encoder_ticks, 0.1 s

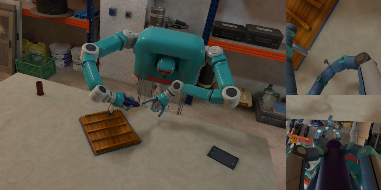R joints 78 47 -87 70 -25 87 7, 431 -142 181, -61 63 -48, -79 -47 39, 29, tips 0 -20 122, 21 0 122, 0 22 122, -21 0 122. L joints 65 35 -85 128 -148 57 -39, 320 -30 89, 26 -60 -76, -91 -41 0, 0, tips 0 5 110, 75 0 122, 0 -5 110, -75 0 122. Torso joints 425. Base. Camera 1486 69 915, -84 -12 -53, -21 97 12
2940,2584,1056,2840,1760,3038,2130,29,0,-20,122,21,0,122,0,22,122,-21,0,122,2788,2442,1085,3502,369,2696,1601,0,0,5,110,75,0,122,0,-5,110,-75,0,122,425,0,0,2048

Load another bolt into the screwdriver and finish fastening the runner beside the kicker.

2961,2623,1037,2920,1760,2973,2227,14,1,4,108,-13,-2,98,6,-9,103,9,-3,103,2787,2442,1084,3502,368,2697,1602,0,0,1,108,75,0,122,0,2,104,-76,0,122,425,0,0,2048
